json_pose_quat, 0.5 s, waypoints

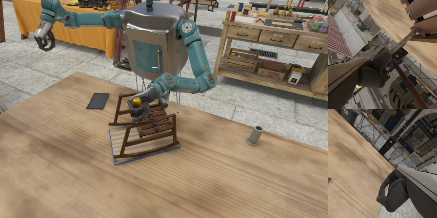R 540 -349 288, 0 0 -100, 100 1 0, 0, tips 18 42 106, 19 52 107, 6 45 65. L 722 310 250, 85 53 -2, -53 85 -3, 0, tips 35 -63 103, 20 -36 69, 5 -36 68. Base. Camera 1086 590 678, -68 -34 -65, -46 89 1
{"right": {"position": [0.540, -0.349, 0.288], "rotation": [0.000, 0.705, 0.709, -0.001], "gripper": 0.000, "thumb": [0.018, 0.042, 0.106], "index": [0.019, 0.052, 0.107], "middle": [0.006, 0.045, 0.065]}, "left": {"position": [0.722, 0.310, 0.250], "rotation": [0.676, -0.206, 0.684, 0.182], "gripper": 0.000, "thumb": [0.035, -0.063, 0.103], "index": [0.020, -0.036, 0.069], "middle": [0.005, -0.036, 0.068]}, "base": [0.000, 0.000, 0.000]}

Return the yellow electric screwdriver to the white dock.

{"right": {"thumb": [0.018, 0.044, 0.105], "index": [0.020, 0.050, 0.107]}, "left": {"position": [0.722, 0.310, 0.262], "rotation": [0.677, -0.205, 0.683, 0.181], "thumb": [0.034, -0.065, 0.102], "index": [0.021, -0.046, 0.056], "middle": [0.006, -0.046, 0.058]}}
